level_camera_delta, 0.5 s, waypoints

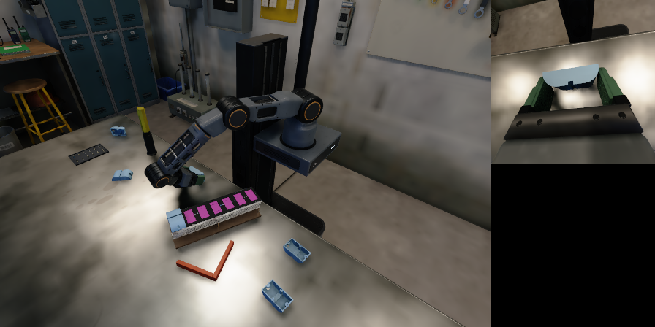R -202 685 784, 50 57 65, 79 1 -61, 75. Base. Camera 1476, 1 62 79, 100 -2 0

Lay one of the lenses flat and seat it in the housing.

R505490492481473510485 B500500500
